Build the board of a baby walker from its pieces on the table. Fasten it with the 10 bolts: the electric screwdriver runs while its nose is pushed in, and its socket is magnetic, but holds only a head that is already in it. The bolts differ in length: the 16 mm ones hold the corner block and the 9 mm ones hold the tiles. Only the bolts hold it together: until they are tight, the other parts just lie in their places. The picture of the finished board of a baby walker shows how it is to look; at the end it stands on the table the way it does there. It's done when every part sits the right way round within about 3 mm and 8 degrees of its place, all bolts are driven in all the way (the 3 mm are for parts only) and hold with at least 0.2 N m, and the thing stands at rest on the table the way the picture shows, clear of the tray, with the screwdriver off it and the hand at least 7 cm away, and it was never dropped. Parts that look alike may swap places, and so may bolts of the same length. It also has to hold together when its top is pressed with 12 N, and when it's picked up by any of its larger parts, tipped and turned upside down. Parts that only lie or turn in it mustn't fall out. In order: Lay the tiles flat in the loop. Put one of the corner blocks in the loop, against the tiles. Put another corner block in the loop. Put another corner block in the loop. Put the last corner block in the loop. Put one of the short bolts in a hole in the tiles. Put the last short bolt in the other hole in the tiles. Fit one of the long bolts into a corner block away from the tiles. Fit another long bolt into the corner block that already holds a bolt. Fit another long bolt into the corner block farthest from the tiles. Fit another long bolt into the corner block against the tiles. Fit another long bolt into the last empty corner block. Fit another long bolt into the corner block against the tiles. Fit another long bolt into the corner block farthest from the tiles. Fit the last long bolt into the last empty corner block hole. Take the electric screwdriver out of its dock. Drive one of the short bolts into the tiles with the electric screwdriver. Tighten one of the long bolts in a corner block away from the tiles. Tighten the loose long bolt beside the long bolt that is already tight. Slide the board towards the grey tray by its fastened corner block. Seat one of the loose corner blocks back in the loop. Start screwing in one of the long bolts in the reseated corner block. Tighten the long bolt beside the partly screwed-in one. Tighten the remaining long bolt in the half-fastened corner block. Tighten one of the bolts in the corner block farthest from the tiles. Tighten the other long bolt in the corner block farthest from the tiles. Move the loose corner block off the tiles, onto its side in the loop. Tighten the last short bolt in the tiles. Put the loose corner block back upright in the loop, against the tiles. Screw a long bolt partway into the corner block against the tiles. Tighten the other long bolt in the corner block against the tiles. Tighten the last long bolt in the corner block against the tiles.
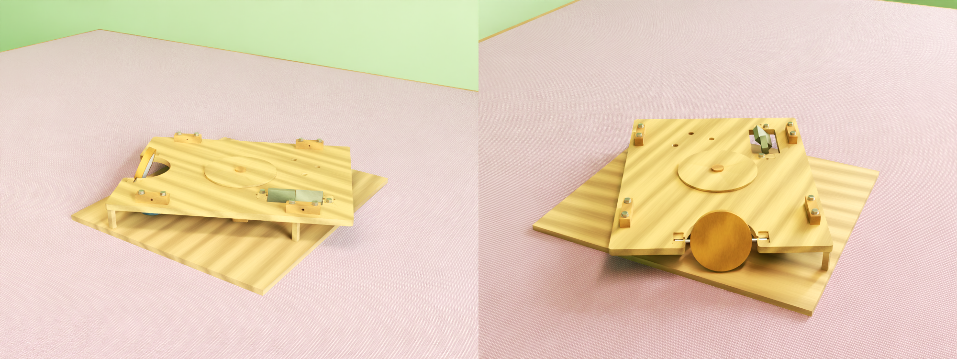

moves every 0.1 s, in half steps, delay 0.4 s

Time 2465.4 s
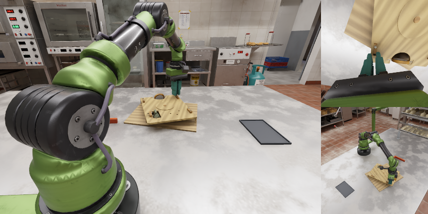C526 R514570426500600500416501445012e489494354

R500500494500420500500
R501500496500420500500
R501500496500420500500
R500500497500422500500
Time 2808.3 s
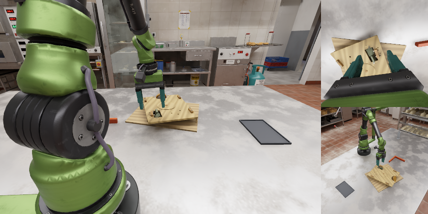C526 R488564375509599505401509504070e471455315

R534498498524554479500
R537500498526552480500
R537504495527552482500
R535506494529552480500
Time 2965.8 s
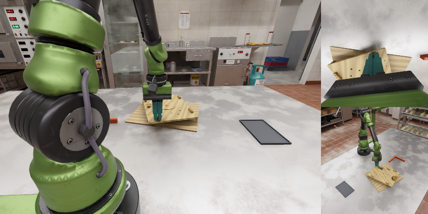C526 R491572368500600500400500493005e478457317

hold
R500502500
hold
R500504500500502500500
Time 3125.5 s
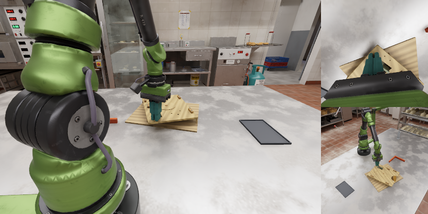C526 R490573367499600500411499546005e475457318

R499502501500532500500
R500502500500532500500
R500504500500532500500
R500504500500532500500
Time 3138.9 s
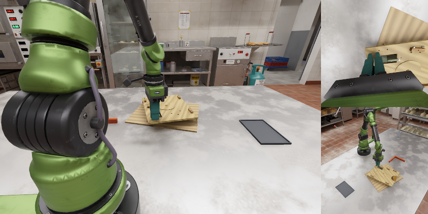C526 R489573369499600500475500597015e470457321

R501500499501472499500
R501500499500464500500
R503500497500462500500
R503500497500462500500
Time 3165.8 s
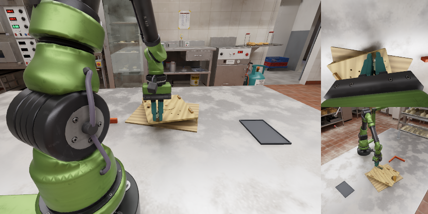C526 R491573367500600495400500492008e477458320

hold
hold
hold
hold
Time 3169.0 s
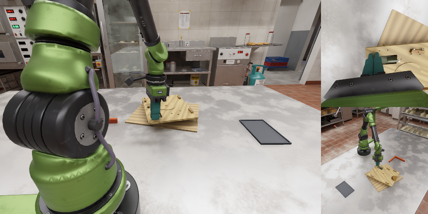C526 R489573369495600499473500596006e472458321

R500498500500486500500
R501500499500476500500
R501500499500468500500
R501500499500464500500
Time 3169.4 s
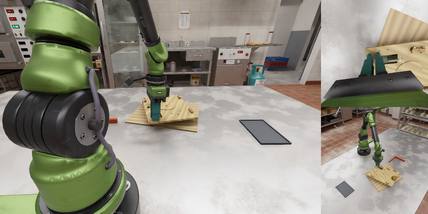C526 R489573368495600498475500597012e472458321

R501500499500462500500
R501500499500462500500
R503500497500462500500
R501500499500462500500
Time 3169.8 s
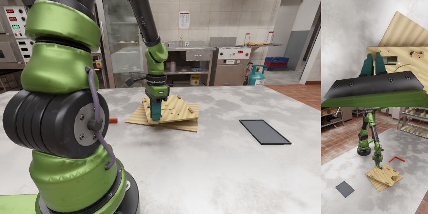C526 R489573368495600498460500592012e473458321

R500502497500464500500
R501500499500464500500
R501500499500462500500
R503500500500462500500
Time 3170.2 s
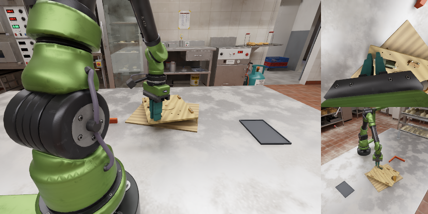C526 R489573368496600497439500579012e474458321

R503500497500462500500
R501500499500464500500
R504500498500464500500
R503500500500462500500
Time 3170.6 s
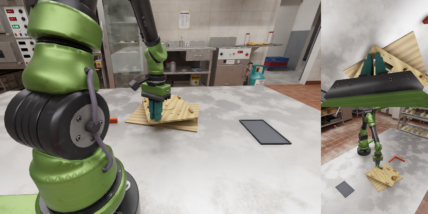C526 R490573368497600496417500556012e475458321

R503500500500462500500
R503500500500462500500
R503500500500464500500
R501498499500468500500
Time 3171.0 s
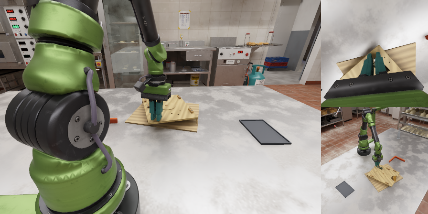C526 R490573367498600495405500532012e476458320

R501498499500476500500
R501500499500486500500
hold
R500500500
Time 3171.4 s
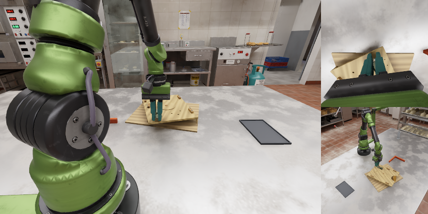C526 R491573367500600495400500504012e477458320

hold
hold
hold
hold
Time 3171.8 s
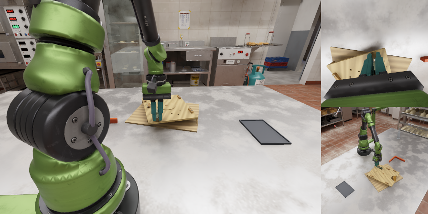C526 R491573367500600495400500492012e477458320

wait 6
R500500500500500500497
hold
R500500500500500500508
R500500500500500500497
hold
hold
hold
hold
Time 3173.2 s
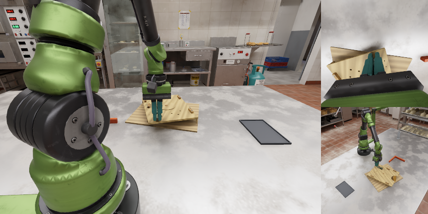C526 R491573367500600495400500492007e477458320

hold
R500500500500500500508
R501500499
R501500499500504500500
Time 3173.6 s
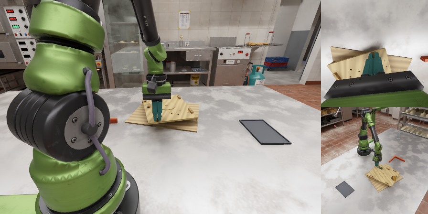C526 R491573367500600495400500492005e477458320

R500500500500512500500
R500502500500522500500
R499502499500532500500
R499502499500536500500
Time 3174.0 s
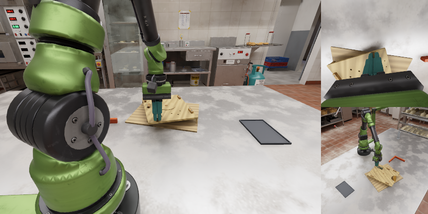C526 R491573367500600495400500492005e477458319

R497502500500538500500
R497502500500538500500
R500502500500538500500
R500500500500538500500
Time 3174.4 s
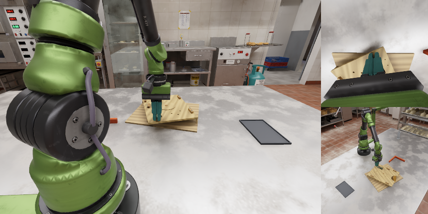C526 R491573367499600495401500511005e476458320

R500500500499538499500
R499500501499538499500
R499500501500538500500
R497500503500538500500
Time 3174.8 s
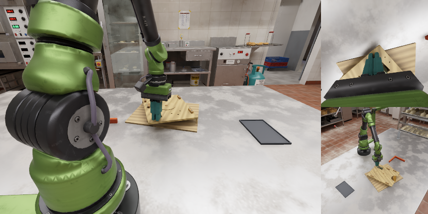C526 R490573367497600496407499537005e475458320

R497502503500538500500
R497502503500538500500
R499502504500538500500
R499502504500538500500
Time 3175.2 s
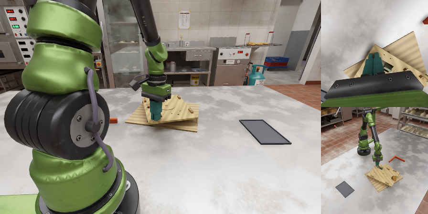C526 R490573367497600496419500559005e474458320

R500502503500536500500
R500502503500536500500
R500502503501538499500
R499502501501534499500
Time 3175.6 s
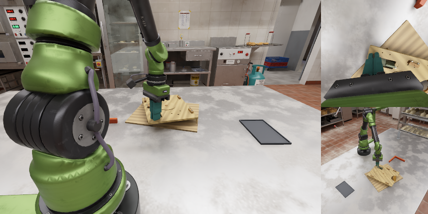C526 R489573368495600497442500581005e473458321

R499502501500526500514
R499500501500514500507
R500500500500506500500
hold
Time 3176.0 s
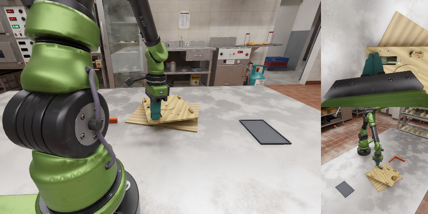C526 R489573368495600498466500594005e472458321

hold
hold
hold
R500500500500494500500
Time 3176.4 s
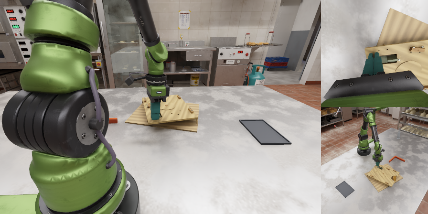C526 R489573369495600499475500597012e472458321

R500500500500486500500
R501500499500478500500
R501500499500470500500
R501500496500464500500
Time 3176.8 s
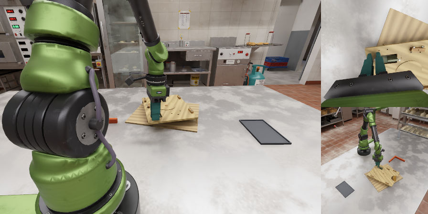C526 R489573369495600499475500597012e472458321

R503500497500462500500
R503500497500462500500
R501500499500462500500
R501500499500462500500
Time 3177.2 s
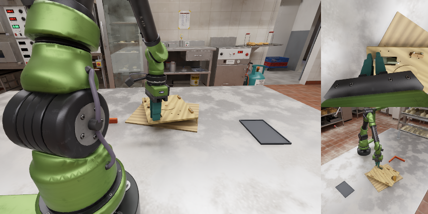C526 R489573368495600498458500591012e472458321

R501500499500462500500
R501500499500462500500
R503500497500464500500e511500497
R504500498500464500500
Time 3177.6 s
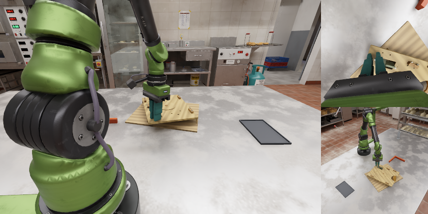C526 R489573368496600497434500575012e473458321

R503500497500462500500
R503500500500462500500
R504500498500464500500
R503500500500464500500
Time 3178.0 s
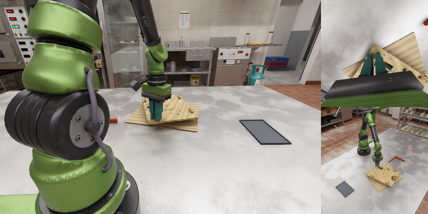C526 R490573367497600496416500554012e475458320

R501500499500462500500
R503500500500462500500
R503500500500462500500
R503500500500468500500
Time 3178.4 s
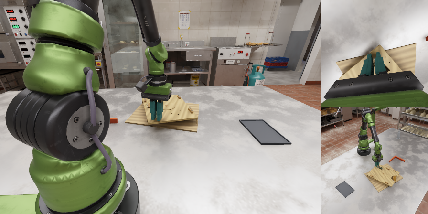C526 R491573367498600495404499529012e476458320

R501500499500476500500
R501500499500486500500
R500500500500494500500
hold
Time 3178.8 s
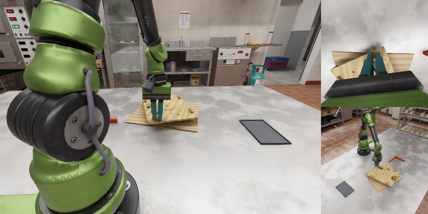C526 R491573367499600495400499501012e477458320

hold
hold
hold
hold
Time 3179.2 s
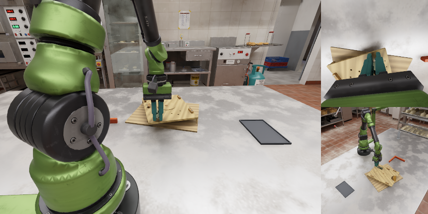C526 R491573367500600495400499492012e477458319

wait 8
R500500500500500500497
hold
hold
R500500500500500500497
hold
hold
hold
hold
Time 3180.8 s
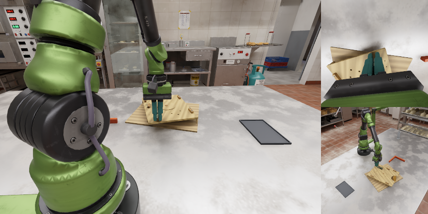C526 R491573367500600495400499492006e477458319

R501500499500502500508
R501500499500510500500
R500502497500518500500
R499502499499528499508
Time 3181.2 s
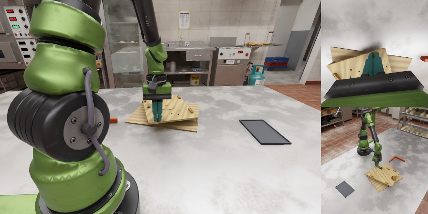C526 R491573367500600495400499492005e477458319

R497502497499534499500
R497502497500538500500
R497500497500538500500
R499500499497538500500
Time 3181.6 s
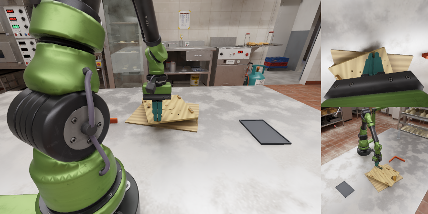C526 R491573367499600496400499501005e477458319

R497500500497538500500
R497500500500538500500
R497500500500538500500
R497500500500538500500
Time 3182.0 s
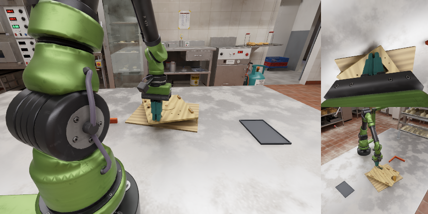C526 R491573367499600496404500528005e476458320

R499500501500538500500
R499500501500538500500
R499500501499538501500
R499500501500538500500
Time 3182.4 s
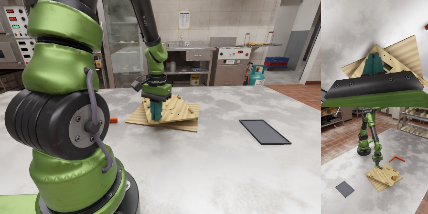C526 R490573367497600496416500554005e475458320

R499500501500538500500
R499500501500538500500
R499500504500538500500
R499500504500536500500
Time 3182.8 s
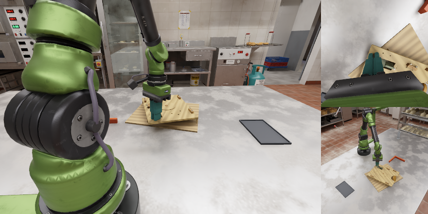C526 R490573368496600497434500575005e474458321

R499500504500534500500
R500500506500528500500
R502500504500520500514
R500500503500510500507
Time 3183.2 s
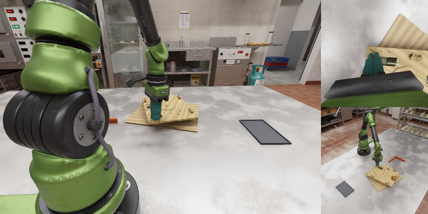C526 R489573368495600498458500591005e473458321

hold
hold
hold
hold
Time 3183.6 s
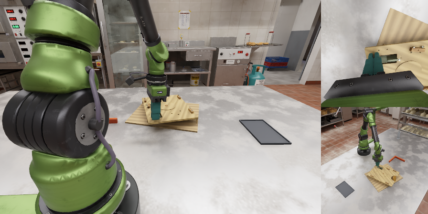C526 R489573369494600498475500597005e472458321

R500502500500496500500
R500500500500490500500
R501500499500482500500
R501500499500472500500
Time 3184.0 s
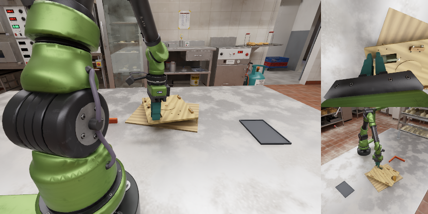C526 R489573369495600498476500597012e472458322

R501500496500464500500
R501500496500462500500
R503500497500462500500
R503500497500462500500
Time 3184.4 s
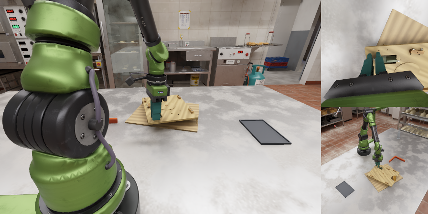C526 R489573369495600498466500594012e472458321

R501500496500462500500
R501500496500464500500
R501500499500464500500
R503500497500462500500
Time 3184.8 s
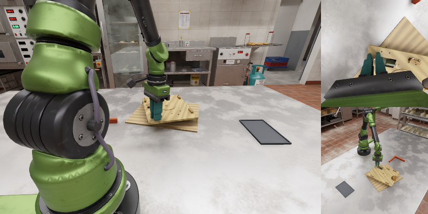C526 R490573368496600497442500581012e473458321

R503500497500462500500
R501500499500464500500
R503500500500464500500
R503500500500462500500
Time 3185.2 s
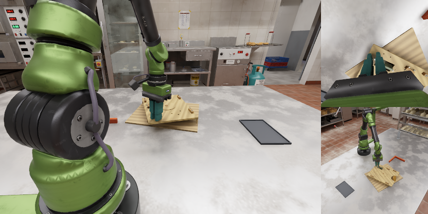C526 R490573367497600496422500562012e474458321

R501500499500462500500
R503500497500462500500
R503500500500464500500
R503500500500464500500
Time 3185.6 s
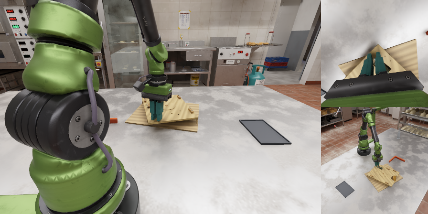C526 R491573367498600495408500538012e475458320

R503500500500466500500
R503500500500472500500
R503500500500480500500
R500500500500490500500
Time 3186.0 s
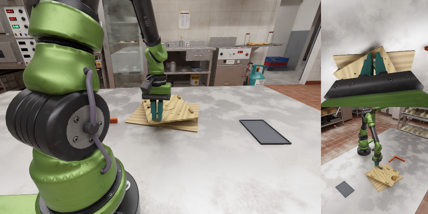C526 R491573367499600495401500511012e476458320

hold
R500500500
hold
hold
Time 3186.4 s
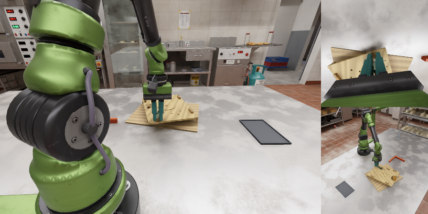C526 R492573367500600495400500494012e477458320

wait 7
R500500500500500500497
hold
hold
R500500500500500500497
hold
hold
hold
